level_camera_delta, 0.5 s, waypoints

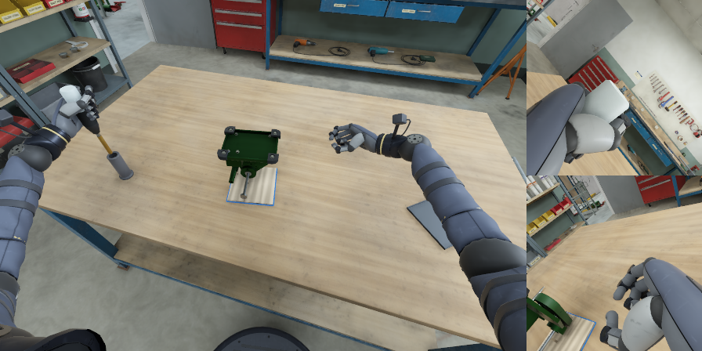R 205 486 536, -90 43 -5, -5 0 100, 7, tips 18 31 107, 18 63 108, 6 43 74, -10 40 66, -22 39 60. L -438 347 569, 84 -8 54, 55 13 -82, 0, tips 37 -65 102, 20 -35 72, 6 -33 72, -9 -28 68, -21 -28 67. Base. Head 7 50. Camera 637, 0 77 64, 100 0 0

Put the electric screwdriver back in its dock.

R500500500500500500501t500500500i500500500m500500500r500500499l500500500 L501556499501500501500t497496498i502490481m500488485r498484488l499487479 B500500500
